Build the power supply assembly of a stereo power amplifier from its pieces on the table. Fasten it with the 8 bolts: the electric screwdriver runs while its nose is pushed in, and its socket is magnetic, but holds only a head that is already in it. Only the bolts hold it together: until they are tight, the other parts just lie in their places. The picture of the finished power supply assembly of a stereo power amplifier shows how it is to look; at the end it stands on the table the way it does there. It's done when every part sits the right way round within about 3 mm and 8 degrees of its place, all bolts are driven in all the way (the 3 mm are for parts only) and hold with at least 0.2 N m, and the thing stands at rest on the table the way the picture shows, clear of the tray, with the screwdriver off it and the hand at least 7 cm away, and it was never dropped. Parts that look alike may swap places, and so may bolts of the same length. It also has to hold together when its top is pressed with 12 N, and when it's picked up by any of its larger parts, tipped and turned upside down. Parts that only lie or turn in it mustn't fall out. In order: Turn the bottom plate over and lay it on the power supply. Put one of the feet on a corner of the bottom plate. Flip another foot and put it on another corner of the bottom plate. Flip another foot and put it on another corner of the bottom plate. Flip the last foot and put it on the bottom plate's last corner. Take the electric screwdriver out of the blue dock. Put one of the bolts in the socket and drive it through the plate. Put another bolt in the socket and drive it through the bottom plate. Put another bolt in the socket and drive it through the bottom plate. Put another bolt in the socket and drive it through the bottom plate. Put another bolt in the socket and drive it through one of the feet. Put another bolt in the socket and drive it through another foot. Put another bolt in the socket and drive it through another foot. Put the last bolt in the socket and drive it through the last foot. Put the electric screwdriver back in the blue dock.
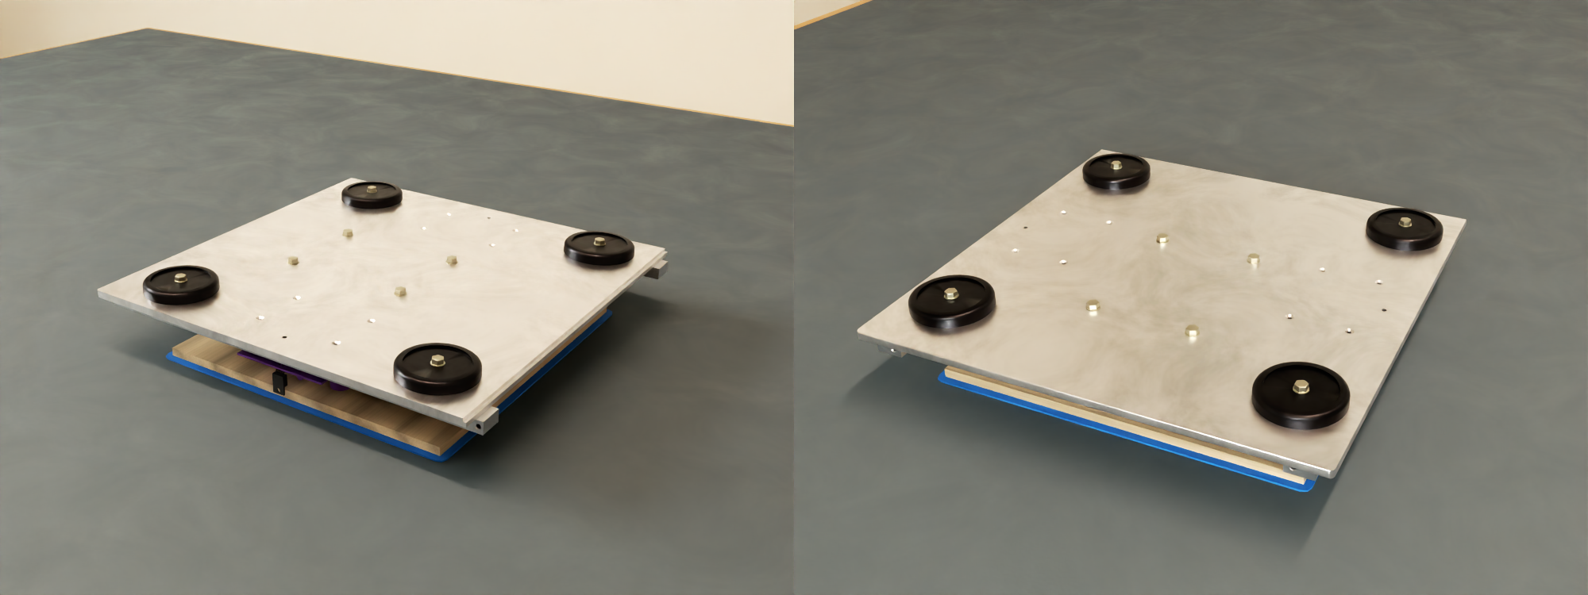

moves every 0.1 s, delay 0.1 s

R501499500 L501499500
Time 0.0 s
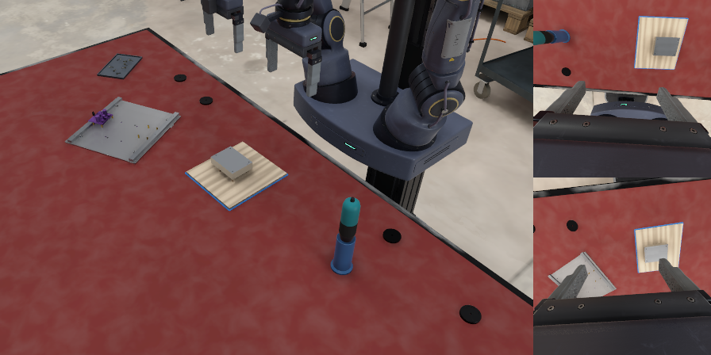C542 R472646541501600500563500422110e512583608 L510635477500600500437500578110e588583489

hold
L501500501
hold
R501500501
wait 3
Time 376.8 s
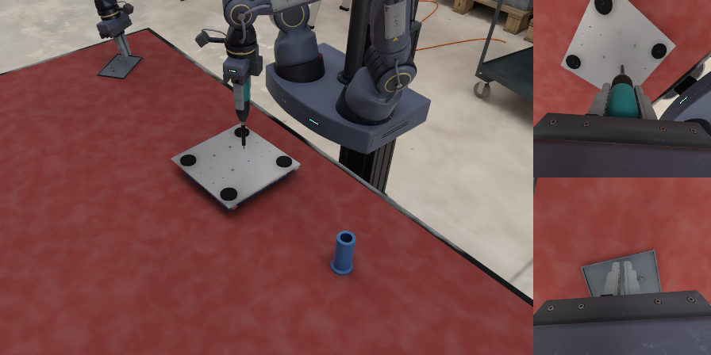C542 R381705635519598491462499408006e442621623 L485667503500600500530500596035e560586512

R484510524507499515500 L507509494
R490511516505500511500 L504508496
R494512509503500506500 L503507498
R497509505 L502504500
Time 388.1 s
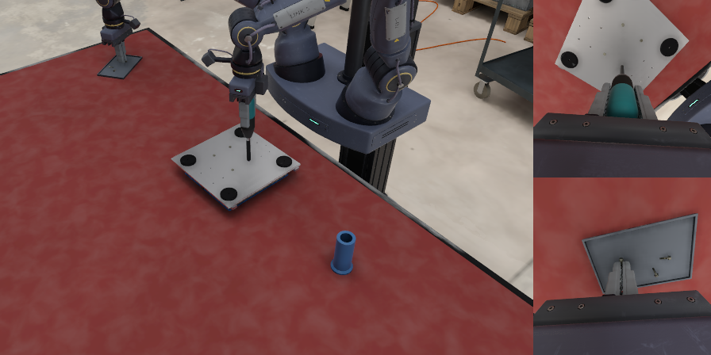C542 R374717644500600500463500407002e441622624 L487676500500600500529500596035e559587510

hold
hold
hold
hold
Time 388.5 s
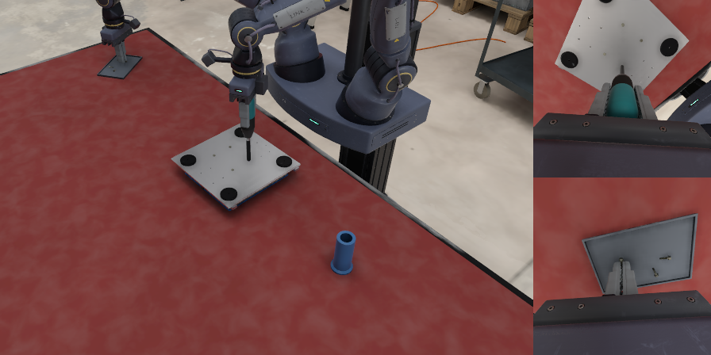C542 R374717644500600500463500407002e441622624 L487676500500600500529500596035e559587510

hold
hold
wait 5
R501498500 L502503500
R501493500 L501504500
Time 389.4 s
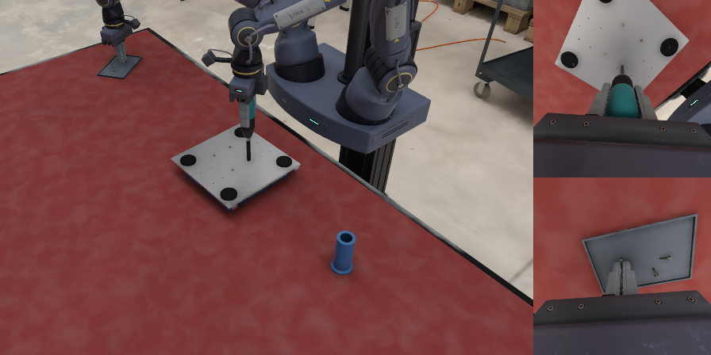C542 R374717644500600500463500407002e441622624 L487676500500600500529500596035e559587510

R502488500 L501505499
R503486499499501499500 L501504499
R504486496497501496500
R507487491495501493500
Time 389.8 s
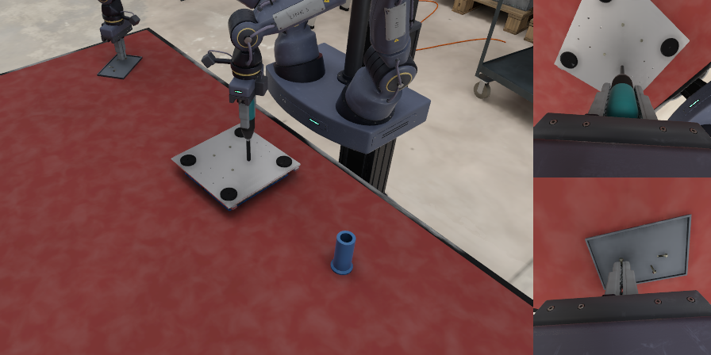C542 R375713644501600499463499407002e442620625 L487676500500600501529499596035e559587510

R512488485493502490500 L502503500
R517488478492503488500
R520488472492503488500 L502504499
R523489468492502488500
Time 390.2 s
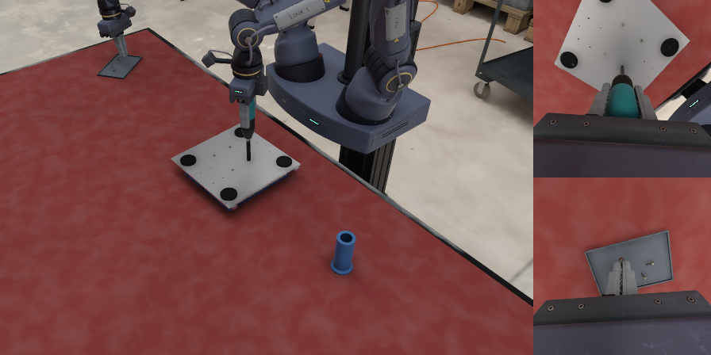C542 R379708638514598489460496409002e442622626 L487676500500600500529500596035e559587510

R524491466492502488500
R524494463492503488500 L502503500
R523496464493502489500
R525495463493502490500
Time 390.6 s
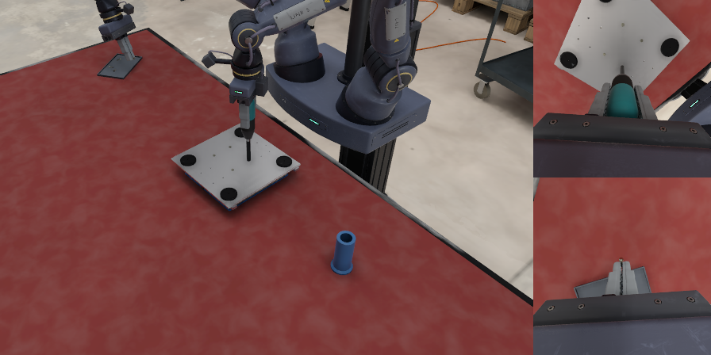C542 R389704623531592477455493411002e442620624 L487677500500600501529500596035e559587510

R526494463494502491500e504494488
R527494463494502491500 L501503500
R526496463494501490500
R525496462495501490500
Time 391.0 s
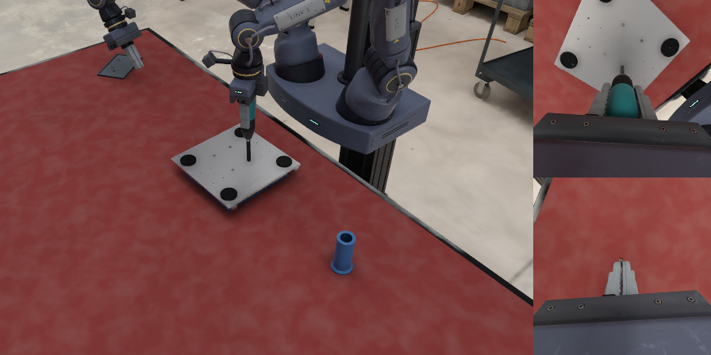C542 R400702607543584468452491413002e444618619 L487677500500600500529500596035e559587510

R525497462495502491500
R526496463495502492500 L501504500
R527495464495501492500
R527495466495501491500
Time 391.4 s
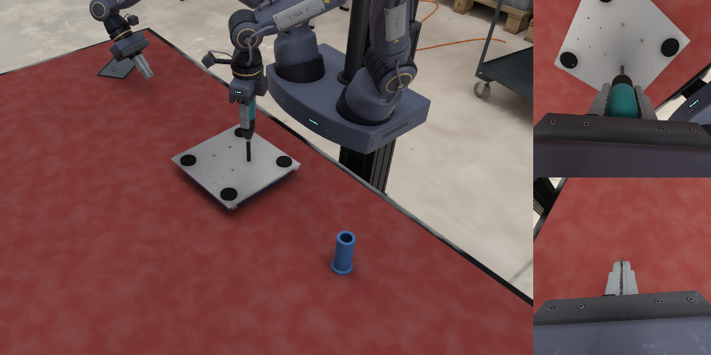C542 R410701590553575461449492415002e446616615 L487677500500600500529500596035e559587510

R527496466495501490500 L501504499
R526497465495501491500
R526497463494502491500
R525496463494502490500
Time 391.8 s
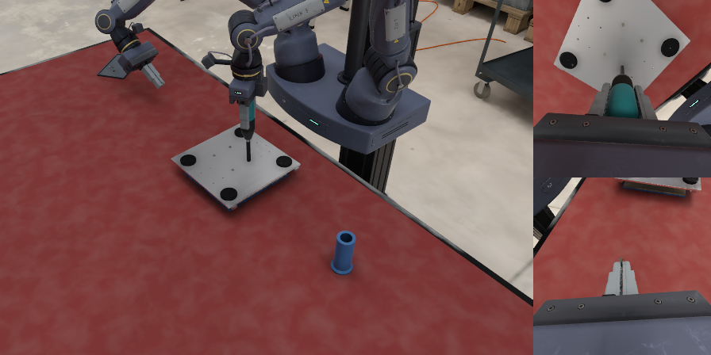C542 R422700575563564455446493416002e447615612 L487677500500600501529499596035e558587510

R524495463495501490500e499505486 L502503500
R524494465494501490500
R525494465494501489500
R523494467494502488500 L501504500
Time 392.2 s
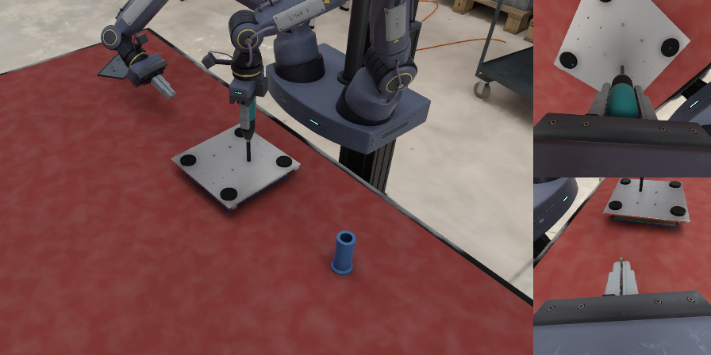C542 R433698559570549449444494417002e447616607 L487677500500600500529500596035e559587510

R523494468493501487500
R520495473493501487500
R517496478494501488500
R514496484495501490500
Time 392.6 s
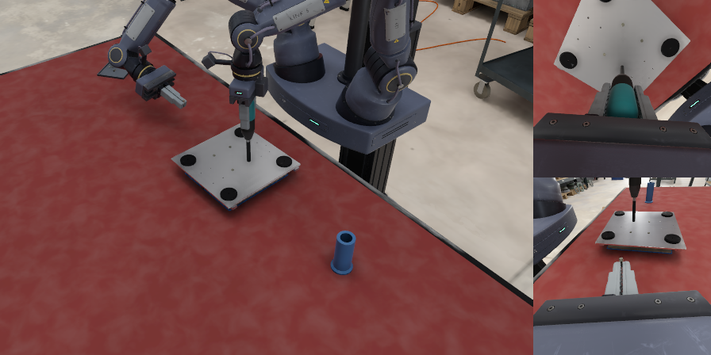C542 R442696545577530444442498419002e445621603 L487677500500600500529500596035e558587510

R510496489496501492500
R508497493498500495500
R506498496499500498500
hold
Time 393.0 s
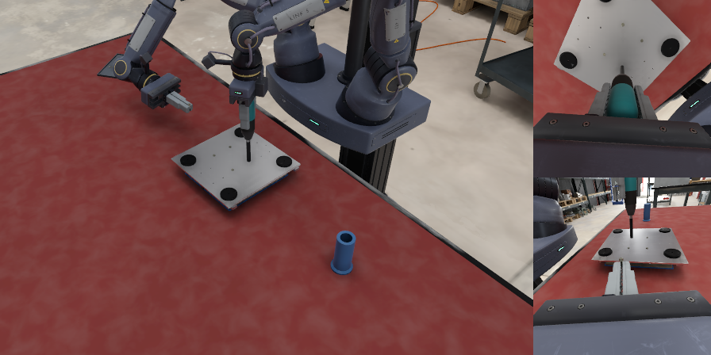C542 R447694540580517442441500419002e443625601 L487677500500600500529500596035e559587510

hold
hold
hold
hold
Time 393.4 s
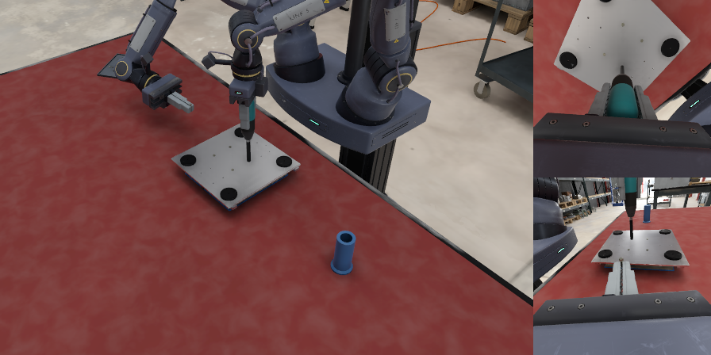C542 R447694539579516442441500419002e443625601 L487677500500600500529500596035e559587510

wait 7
L501503500
L501501500
L501497500
L502493500
L498487503
